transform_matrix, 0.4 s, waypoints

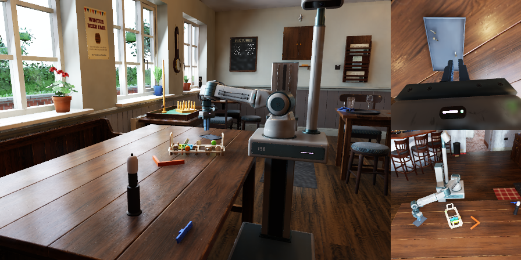R -361 -505 63, 0 0 -100, 88 -47 0, 11. Base. Camera 1532 97 444, -92 -33 -19, -34 94 0
matrix: 0.469 0.883 0.002 -0.361 0.883 -0.469 0.001 -0.505 0.002 0.001 -1.000 0.063; gripper: 0.011
base: 0.000 0.000 0.000

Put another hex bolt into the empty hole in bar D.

matrix: 0.551 0.835 0.003 -0.360 0.835 -0.551 0.003 -0.504 0.004 0.001 -1.000 0.015
